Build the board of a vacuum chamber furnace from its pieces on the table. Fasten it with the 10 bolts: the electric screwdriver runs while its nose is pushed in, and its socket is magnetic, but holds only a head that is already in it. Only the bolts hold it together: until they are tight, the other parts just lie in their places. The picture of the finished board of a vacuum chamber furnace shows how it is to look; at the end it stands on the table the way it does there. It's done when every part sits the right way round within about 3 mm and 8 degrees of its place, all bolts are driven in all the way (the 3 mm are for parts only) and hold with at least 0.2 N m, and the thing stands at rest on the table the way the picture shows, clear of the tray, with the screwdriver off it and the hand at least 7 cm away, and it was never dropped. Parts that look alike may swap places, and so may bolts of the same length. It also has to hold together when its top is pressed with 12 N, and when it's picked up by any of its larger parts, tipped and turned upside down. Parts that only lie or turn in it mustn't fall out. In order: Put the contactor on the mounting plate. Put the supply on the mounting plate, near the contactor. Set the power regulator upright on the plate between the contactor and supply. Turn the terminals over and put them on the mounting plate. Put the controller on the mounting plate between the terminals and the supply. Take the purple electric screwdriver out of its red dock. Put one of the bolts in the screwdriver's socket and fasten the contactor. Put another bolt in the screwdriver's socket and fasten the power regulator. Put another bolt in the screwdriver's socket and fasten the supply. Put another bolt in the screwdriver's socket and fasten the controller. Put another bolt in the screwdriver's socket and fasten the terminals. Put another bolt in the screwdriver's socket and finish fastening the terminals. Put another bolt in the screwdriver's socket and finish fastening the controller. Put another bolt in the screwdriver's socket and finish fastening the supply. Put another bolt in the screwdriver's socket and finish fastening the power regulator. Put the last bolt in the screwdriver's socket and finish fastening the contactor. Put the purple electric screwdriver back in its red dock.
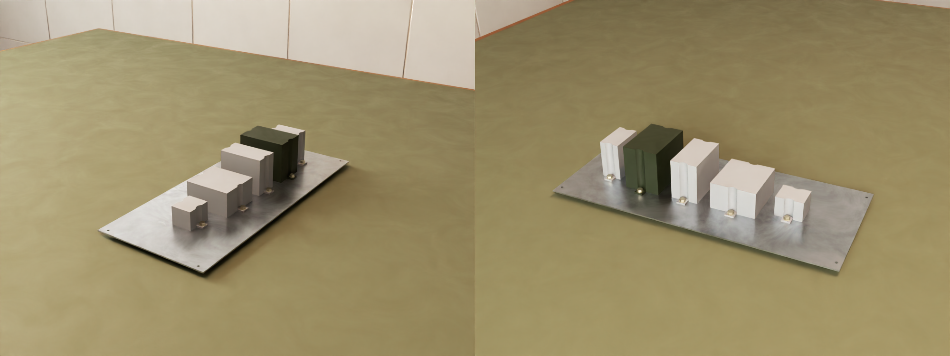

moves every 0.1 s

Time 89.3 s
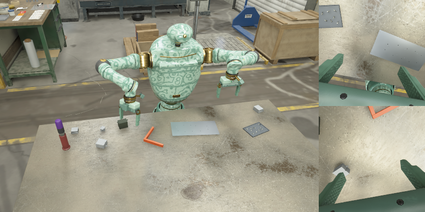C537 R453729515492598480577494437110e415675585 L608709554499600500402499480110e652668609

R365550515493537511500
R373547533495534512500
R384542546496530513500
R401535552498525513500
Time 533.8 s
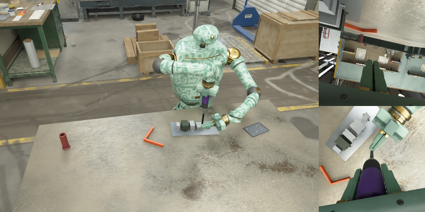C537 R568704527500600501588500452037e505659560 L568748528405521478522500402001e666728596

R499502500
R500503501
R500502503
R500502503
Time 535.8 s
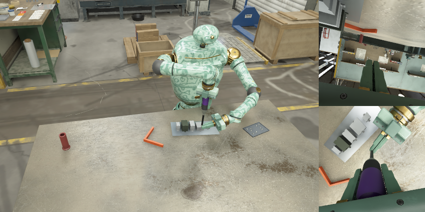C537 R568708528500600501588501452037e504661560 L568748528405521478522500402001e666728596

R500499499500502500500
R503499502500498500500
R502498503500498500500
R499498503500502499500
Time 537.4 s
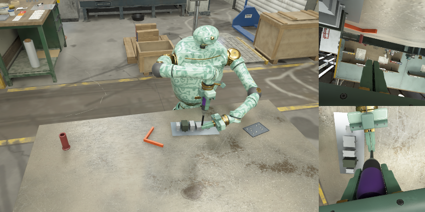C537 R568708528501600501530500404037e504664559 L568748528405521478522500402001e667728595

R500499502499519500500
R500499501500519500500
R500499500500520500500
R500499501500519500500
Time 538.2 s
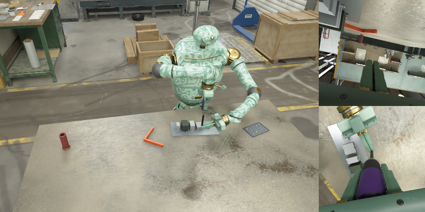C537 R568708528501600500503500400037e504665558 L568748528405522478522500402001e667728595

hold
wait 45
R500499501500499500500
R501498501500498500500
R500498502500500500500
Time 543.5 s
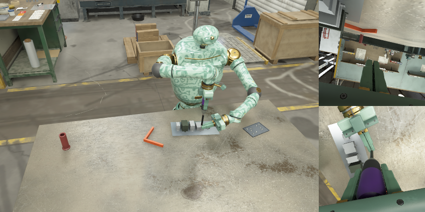C537 R568708528501600500504500400037e504665558 L568748528405521478522500402001e667728595

R502498502500503500500
R500498503500502500500
R498497502500497499500
R499498500501499499500
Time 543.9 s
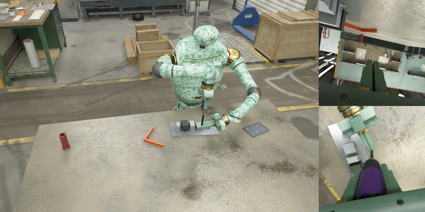C537 R568708529501600500504500400037e504665558 L568748528405521478522500402001e667728595

R501498498500503500500
R502499500500501500500
R501498503500497500500
R499498503500499500500
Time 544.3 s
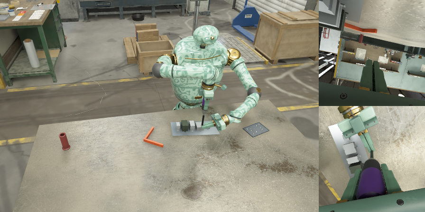C537 R569708529501600501504501400037e504665558 L568748528405521478522500402001e667728595

R498498500499502500500
R499499499500495500500
R500499500500485500500
R501498501500480500500
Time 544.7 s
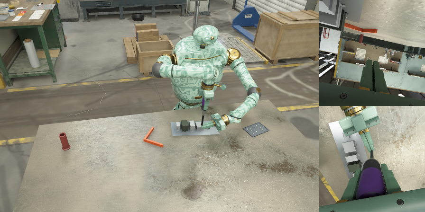C537 R568708528501600501513500401037e504665558 L568748528405521478522500402001e667728595

R500498502500480500500
R500498502500480500500
R500498501500480500500
R500498501500481500500
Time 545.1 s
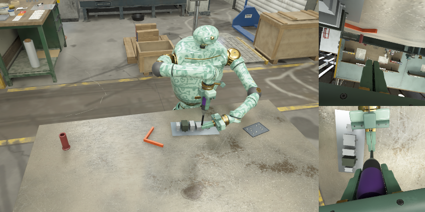C537 R568708528500600501541500409037e504663559 L568748528405521478522500402001e667728595

R500499501500481500500
R500499501500481500500
R500499501500481500500
R501499501501481500500
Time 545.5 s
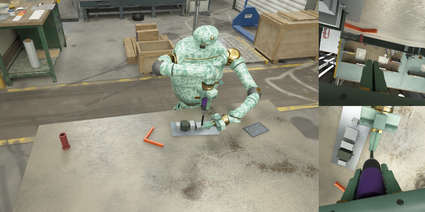C537 R568708528500600500565500424037e504662559 L568748528405521478522500402001e667728595

R500498501501480500500
R500498502500480500500
R500498502500481499500
R500499501501481500500
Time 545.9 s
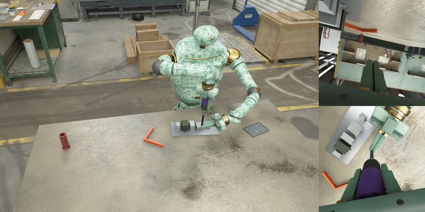C537 R568708528500600500584500445037e504661560 L568748528405521478522500402001e667728595

R500499501501482500500
R500499501501493500500
R500498502501505500500
R500498502501508500500
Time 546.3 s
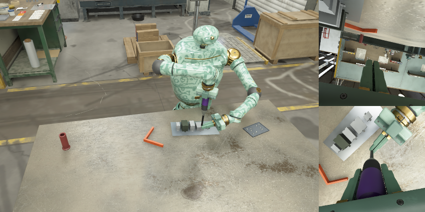C537 R568708528500600501589501455037e504661560 L568748528405521478522500402001e667728595

hold
hold
hold
hold
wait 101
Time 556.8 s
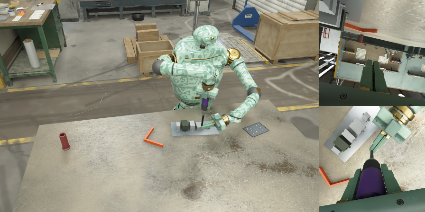C537 R568708528500600501588500452037e504661560 L568748528405521479522500402001e667728595

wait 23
L500500500500500500514
L500500500500500500507
hold
hold
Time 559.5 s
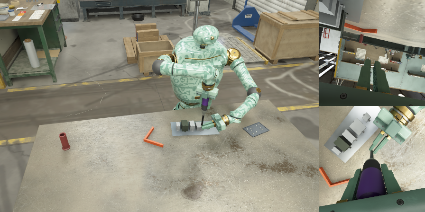C537 R568708528500600502588501452037e504661560 L568748528405521479522500402007e667728595

hold
R499496501 L503498502
R498493502500501500500 L507497503
R492493508499504500500 L518497506499500497500
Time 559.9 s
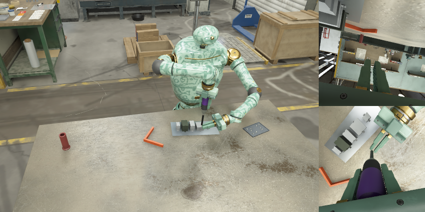C537 R568707528500600502588501452037e504661560 L569748528405521478522500402007e668728596

R485497516499507500500e479504503 L528498510499501493500
R475503525500512500500 L541502513498502487500
R467508531501515500500 L549506514496503482500
R464511534501517500500 L554509515496504479500
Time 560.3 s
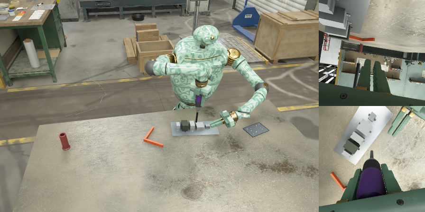C537 R558709537501600501579500439037e491664562 L585749533409536479520493402007e681720600

R464512535501517500500 L554511516497505477500e531463513
R465513534501517501500 L555511517497506476500
R467512534500517501500 L555510518497506476500
R469513534500516501500 L556511519497507476500
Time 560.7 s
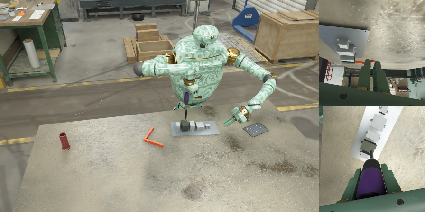C537 R544714551501600500561500421037e475669569 L609754539424563482509483402007e693706606

R471514532501515500500 L556510519498508476500
R477518524501511500500 L555510519499508476500
R485523515501507500500 L554510519500508477500
R493525508 L555510519500509477500
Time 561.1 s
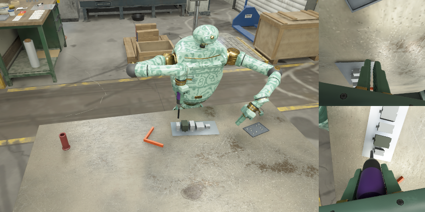C537 R534723561501600500548500412037e464675575 L632758547447584487492480402007e701697613

R498523504 L556509518501510477500
R499517502 L556507519502510477500
R499511502 L557507519502510477500
L556508519503510478500e506488511
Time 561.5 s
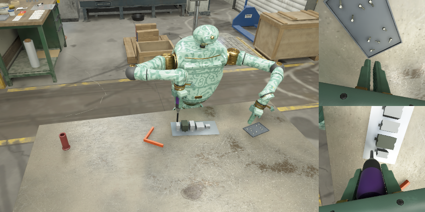C537 R534731562501600501547500412037e463679576 L656762555476597493473487405007e705693619

R500500501 L552508518504509479500
L540511514503507483500
L525516508502505489500
L512515504501503494500
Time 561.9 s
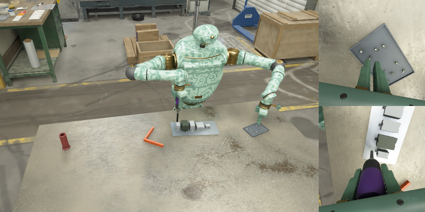C537 R534731562501600501547500412037e463679576 L673766560498600498462498408007e706691622

L504512502
L500506501
hold
hold
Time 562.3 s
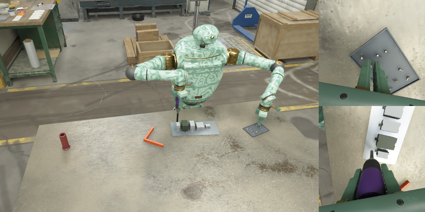C537 R534731562501600501547500412037e463679576 L674770560500600499461499408007e706692622

hold
hold
hold
hold
L500500501
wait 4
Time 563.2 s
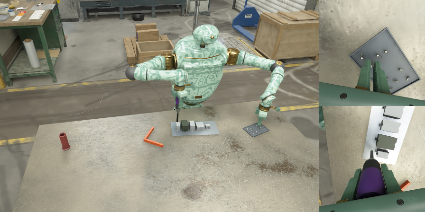C537 R534731562501600501547500412037e463679576 L674770560500600499461499408007e706692622

hold
hold
hold
hold
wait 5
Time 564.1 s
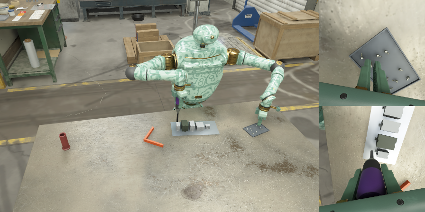C537 R534731562501600501547500412037e463679576 L674770560500600499461499408007e706692622

hold
hold
hold
hold
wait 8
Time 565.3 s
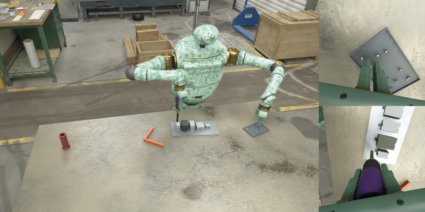C537 R534731562501600501547500412037e463679576 L674770560500600499461499408007e706692622

hold
hold
hold
hold
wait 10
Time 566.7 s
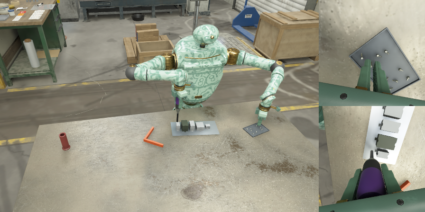C537 R534731562501600501547500412037e463679576 L674770560500600499461499408007e706692622

hold
hold
hold
hold
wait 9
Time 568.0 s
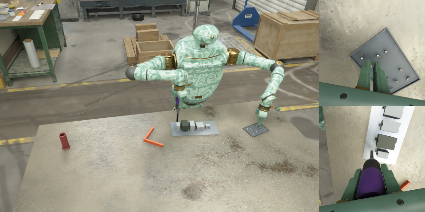C537 R534731562501600501547500412037e463679576 L674770560500600499461499408007e706692622

hold
hold
hold
hold
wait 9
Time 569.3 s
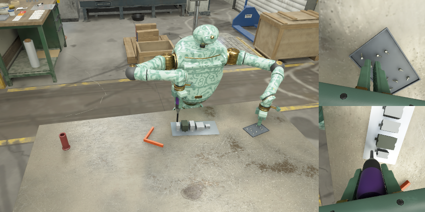C537 R534731562501600501547500412037e463679576 L674770560500600499461499408007e706692622

hold
hold
hold
hold
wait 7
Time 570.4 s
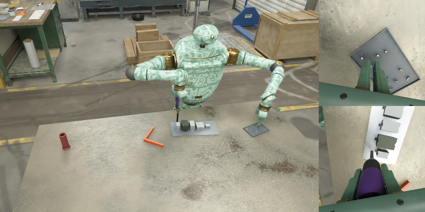C537 R534731562501600501547500412037e463679576 L674770560500600499461499408007e706692622

hold
hold
hold
hold
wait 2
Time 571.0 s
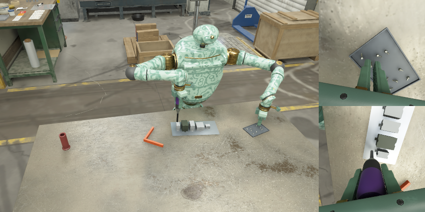C537 R534731562501600501547500412037e463679576 L674770560500600499461499408007e706692622

hold
hold
hold
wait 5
R500499500 L500500500
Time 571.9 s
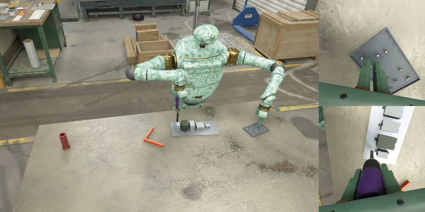C537 R534731562501600501547500412037e463679576 L674770560500600499461499408007e706692622

R500499497 L501502500
R501500496 L501503501500499500500
R501500495499500500500 L500504501
R500501495 L500504501
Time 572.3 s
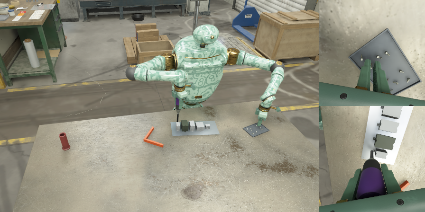C537 R534732561501600501547500412037e464679575 L675771560500600499461499408007e706693621

R500501495 L500504500
R501502496 L500504500
R501502498 L500505500
R500502499 L500504500
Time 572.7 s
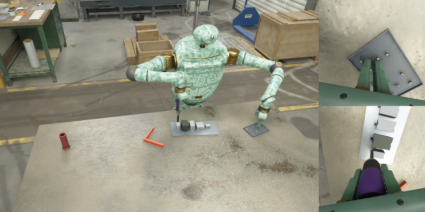C537 R534733559501600500547500412037e464680575 L675773560500600499461499408007e705694621

R499501500 L499503501
R499501499 L499502501
R500501499 L500502501
R500500500
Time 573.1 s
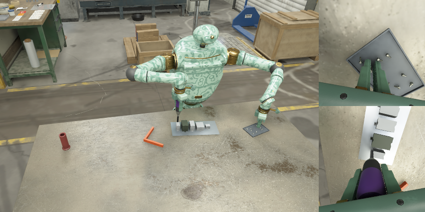C537 R534734558501600501547500412037e464681575 L674774560500600499461499408007e705694621

R500500501
R500499503
hold
hold
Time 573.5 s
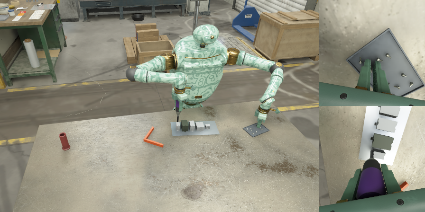C537 R534735559501600500547499412037e464681575 L674774560500600499461499408007e705695621

R500499500
hold
hold
hold
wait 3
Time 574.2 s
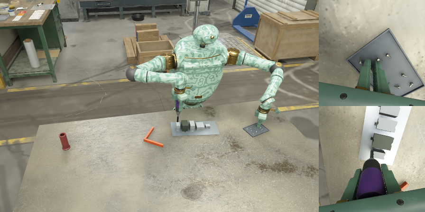C537 R534735559501600500547500412037e464681575 L674774560500600499461499408007e705695621

hold
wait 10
L500500501500500500503
L500500501500500500503
R501500500 L500500500500500500503
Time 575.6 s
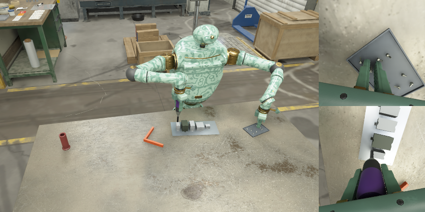C537 R534735559501600500547500412037e464681575 L674774560500600499461499408010e705694621

R501502501 L500500500500500500497
R500503501 L500500500500500500490
R500503501
R500504500
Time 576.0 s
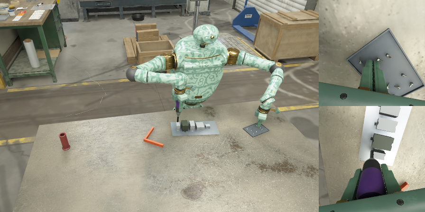C537 R534736559501600500547500412037e464681575 L674774560500600499461499408001e705695621

hold
R500503501
hold
hold
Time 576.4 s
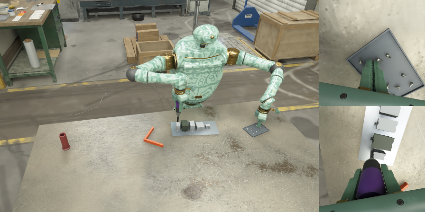C537 R534736559500600500547500412037e464681574 L674774560500600499461499408001e705695621

R499502500
hold
R499503500
hold
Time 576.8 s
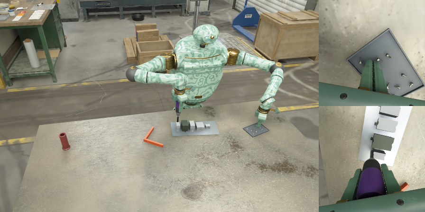C537 R534736559501600500547500412037e464681575 L674774560500600499461499408001e705695621

hold
hold
hold
hold
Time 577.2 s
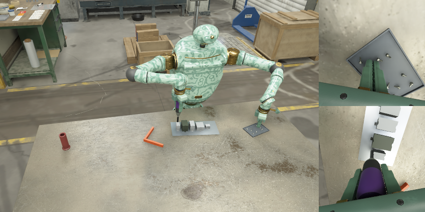C537 R534736559501600500547500412037e464682575 L674774560500600499461499408001e705695621

R500503501
hold
R500503500
hold
